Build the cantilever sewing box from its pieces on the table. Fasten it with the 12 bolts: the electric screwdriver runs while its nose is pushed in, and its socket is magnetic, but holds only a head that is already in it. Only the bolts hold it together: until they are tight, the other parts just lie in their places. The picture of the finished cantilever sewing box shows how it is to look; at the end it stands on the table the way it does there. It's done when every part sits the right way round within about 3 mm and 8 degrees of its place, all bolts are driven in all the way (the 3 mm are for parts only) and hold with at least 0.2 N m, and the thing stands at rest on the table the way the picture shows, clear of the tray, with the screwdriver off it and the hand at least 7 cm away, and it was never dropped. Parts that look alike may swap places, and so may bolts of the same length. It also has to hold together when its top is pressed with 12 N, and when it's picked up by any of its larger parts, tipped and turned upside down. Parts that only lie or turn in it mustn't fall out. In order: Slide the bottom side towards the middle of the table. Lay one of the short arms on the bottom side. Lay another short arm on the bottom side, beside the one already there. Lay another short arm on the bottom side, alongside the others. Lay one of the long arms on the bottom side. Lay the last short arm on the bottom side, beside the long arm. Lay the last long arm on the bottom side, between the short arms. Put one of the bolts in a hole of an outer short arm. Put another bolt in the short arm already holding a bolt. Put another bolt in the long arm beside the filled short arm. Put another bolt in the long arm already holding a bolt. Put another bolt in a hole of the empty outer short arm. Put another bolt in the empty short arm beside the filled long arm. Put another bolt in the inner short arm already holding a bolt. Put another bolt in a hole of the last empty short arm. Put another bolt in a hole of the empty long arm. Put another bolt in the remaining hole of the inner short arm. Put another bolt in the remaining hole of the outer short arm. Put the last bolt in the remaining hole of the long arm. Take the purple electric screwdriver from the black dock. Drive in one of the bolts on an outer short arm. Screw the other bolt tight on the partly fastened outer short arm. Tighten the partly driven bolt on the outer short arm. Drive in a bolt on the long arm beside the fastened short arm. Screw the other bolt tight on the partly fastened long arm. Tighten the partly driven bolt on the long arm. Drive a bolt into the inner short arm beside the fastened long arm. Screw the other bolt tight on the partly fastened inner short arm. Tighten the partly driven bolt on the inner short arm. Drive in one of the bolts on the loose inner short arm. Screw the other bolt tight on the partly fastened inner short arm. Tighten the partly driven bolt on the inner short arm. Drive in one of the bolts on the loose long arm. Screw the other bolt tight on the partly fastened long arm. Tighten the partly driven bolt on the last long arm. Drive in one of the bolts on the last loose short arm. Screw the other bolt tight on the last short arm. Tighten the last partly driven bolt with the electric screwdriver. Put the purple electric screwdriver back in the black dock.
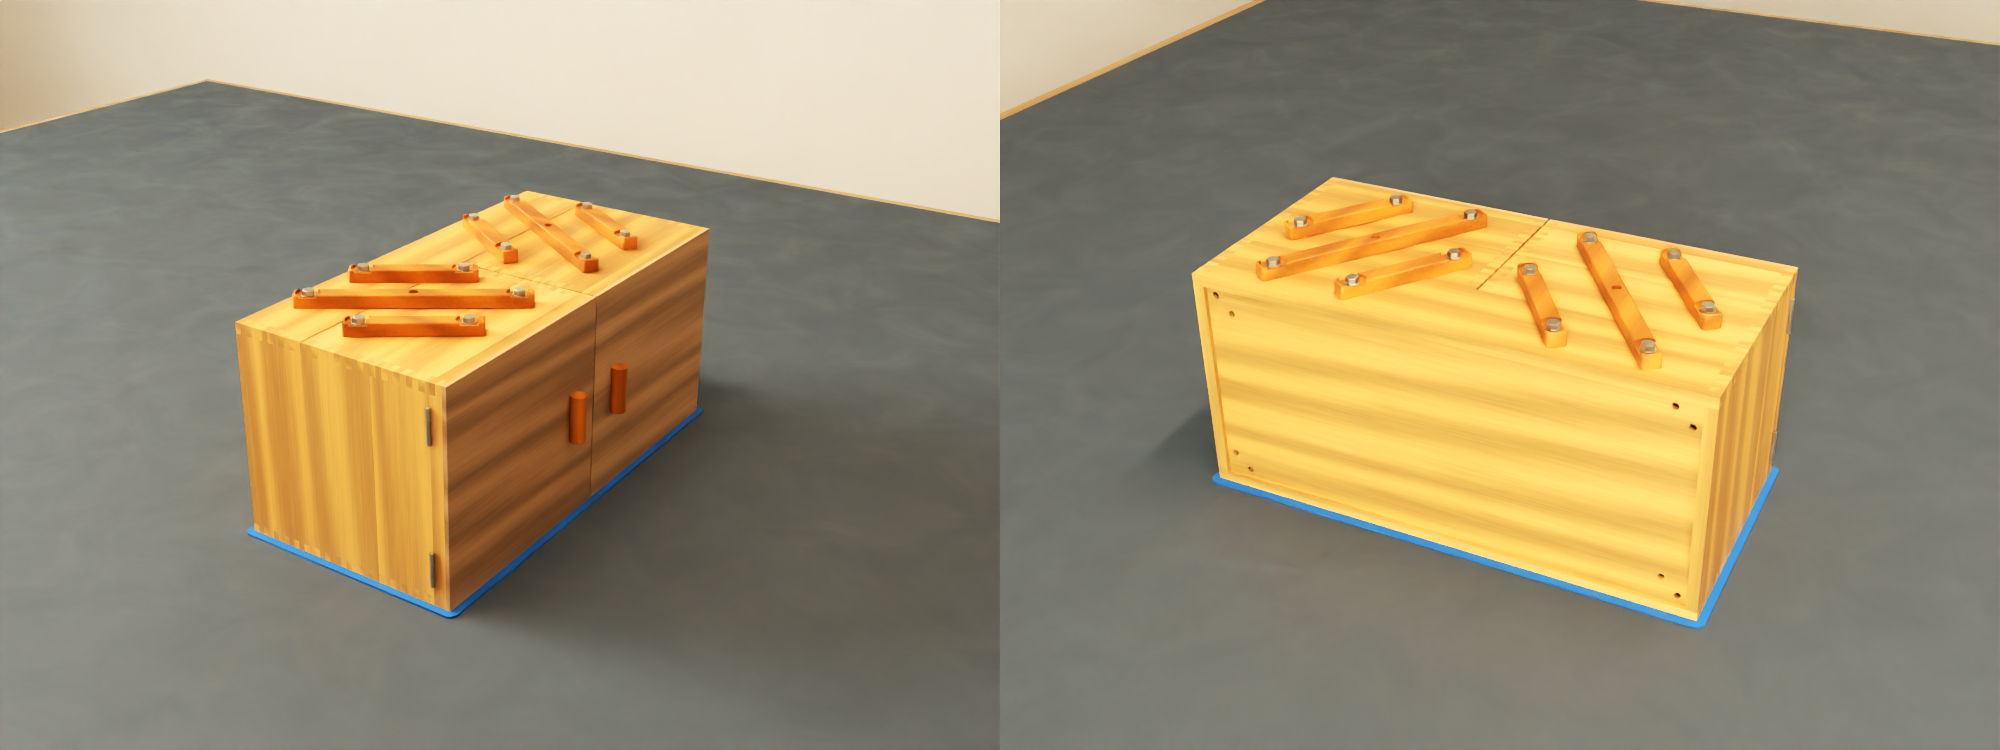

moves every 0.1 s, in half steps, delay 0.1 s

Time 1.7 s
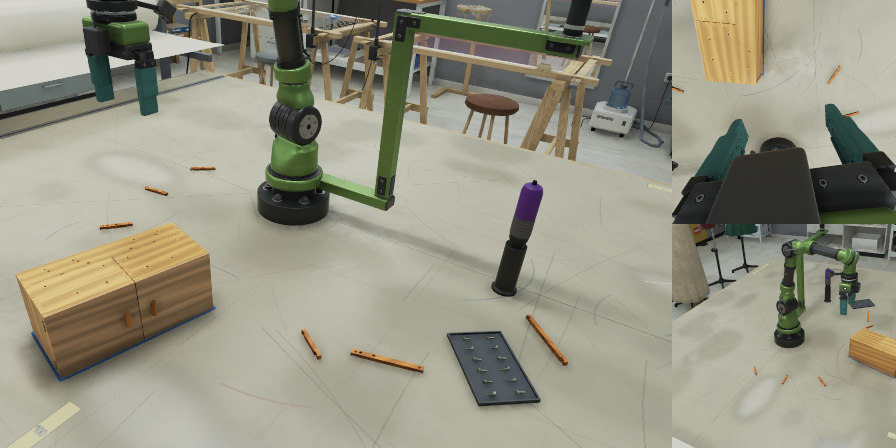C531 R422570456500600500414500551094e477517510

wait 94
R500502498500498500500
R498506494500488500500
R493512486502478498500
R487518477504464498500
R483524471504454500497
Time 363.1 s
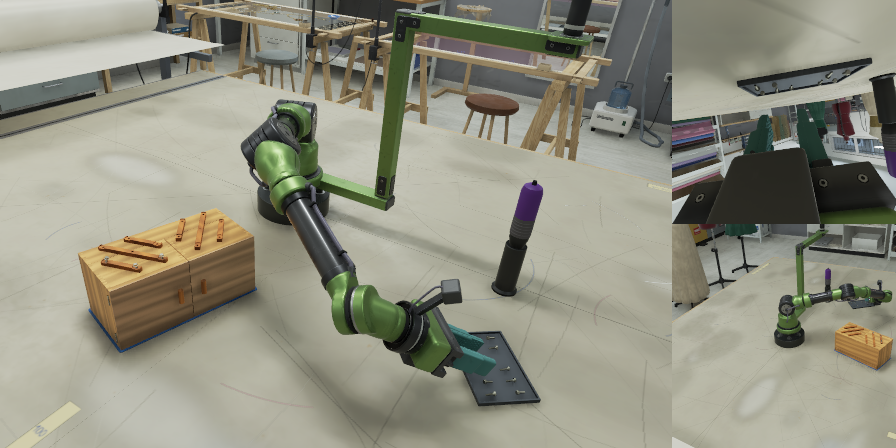C531 R568635390586547518479500598031e483581443

R506520498
hold
hold
hold
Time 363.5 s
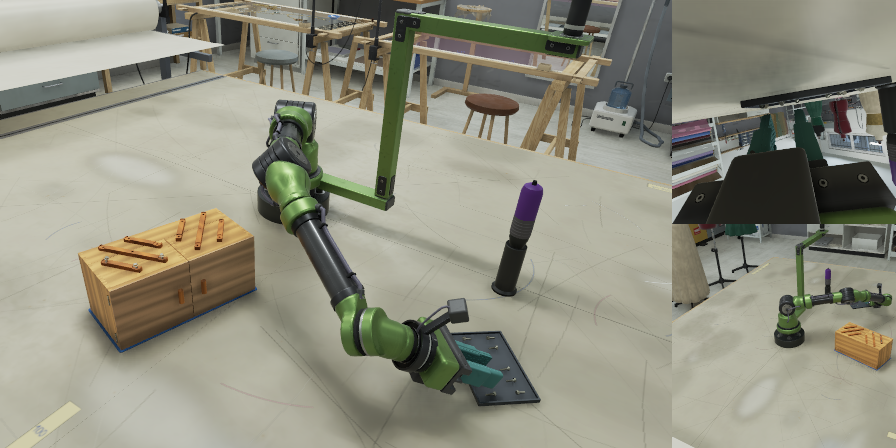C531 R570640389587545519479500598025e486586442

hold
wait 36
R500500500500498500486
R502502500500494500500
R504504500500494500500
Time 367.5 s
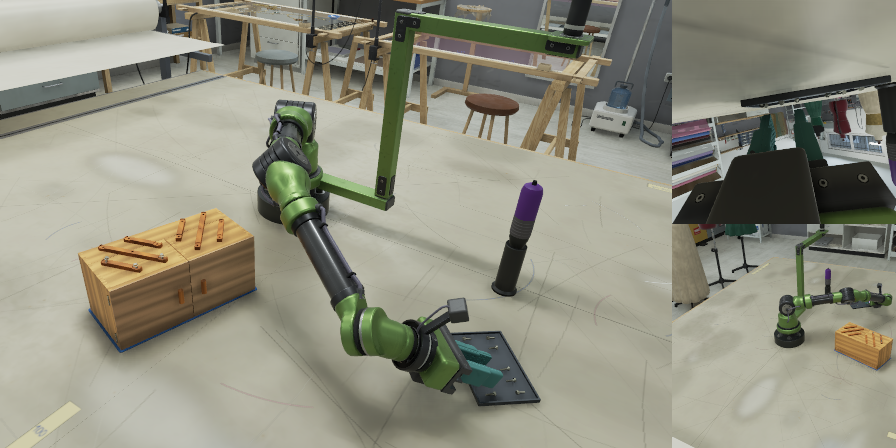C531 R570640389587545520478500597025e487586442

R504504502
R502504502
R500504500
R500504500
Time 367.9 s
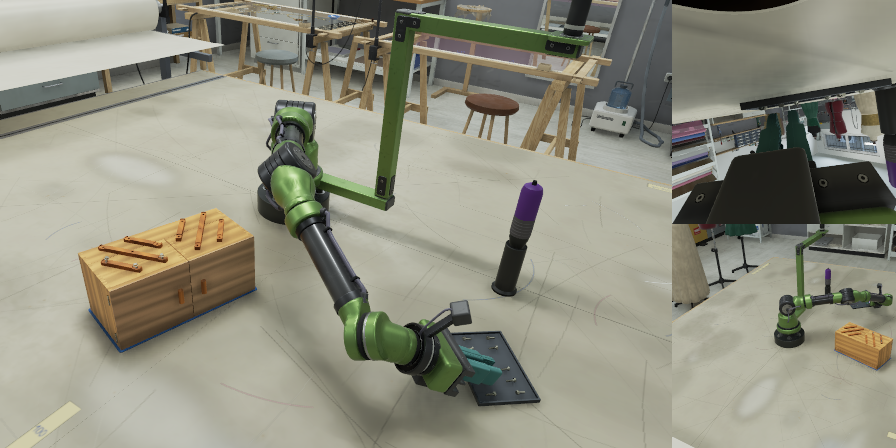C531 R571641389586545522476500597011e489588442

R500504500
R500506500
R500508500
R500508502
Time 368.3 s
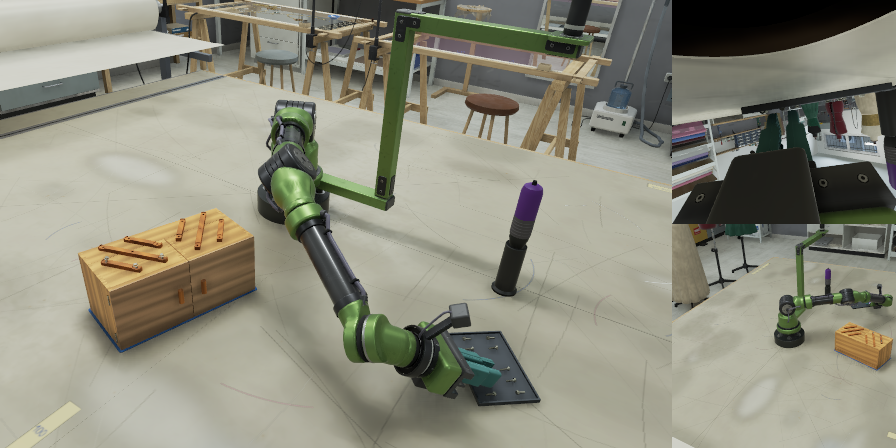C531 R571642389586545522476500597011e489589442

R500506502
R500506502
R500504500
R500504500
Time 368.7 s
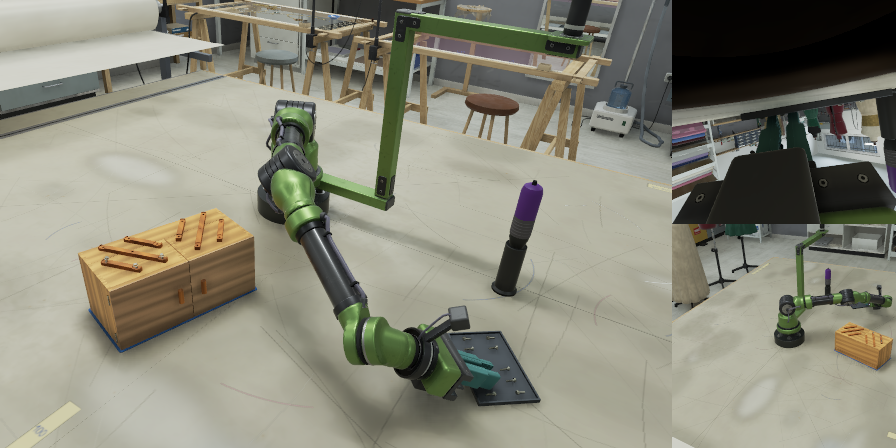C531 R571643390586545522476500597011e489589442

hold
R500502500
R500502500500498500489
hold
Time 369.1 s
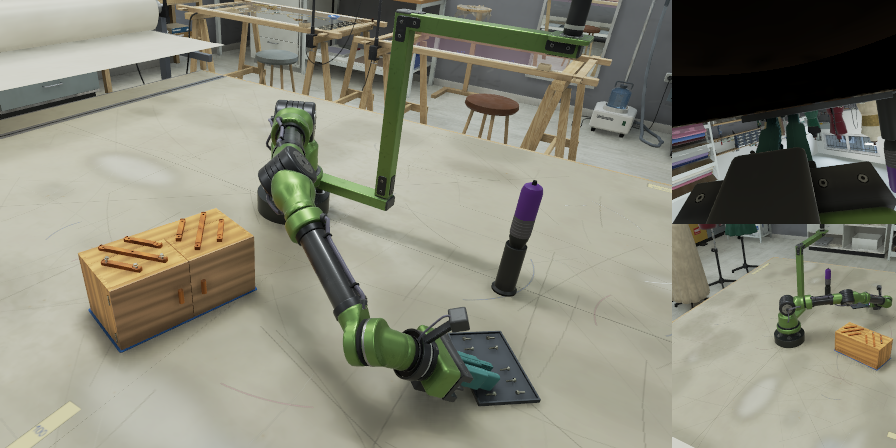C531 R571644390586545522476500597011e489590442

R500502500500500500500
hold
hold
hold
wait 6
